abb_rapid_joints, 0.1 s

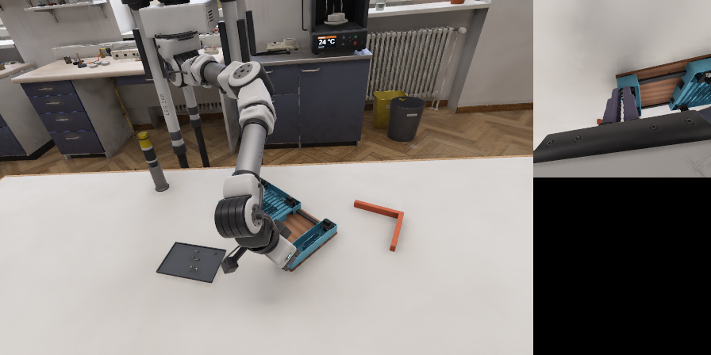R joints -48 94 115 58 90 93 38, 775 324 50, -33 33 -88, -71 -70 0, 6. Torso joints 624. Base. Camera 1190 343 573, -81 -9 -58, -6 99 -8
MoveAbsJ [-48.4,94.0,115.4,57.7,89.8,93.1,37.6], vmax, fine, tool0;
g_MoveTo 6.1;
Set_torso [623.7];
Set_base [0.0,0.0,0.0];

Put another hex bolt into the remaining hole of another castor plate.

MoveAbsJ [-48.4,93.8,115.5,57.6,89.9,93.0,37.6], vmax, fine, tool0;
g_MoveTo 0.0;
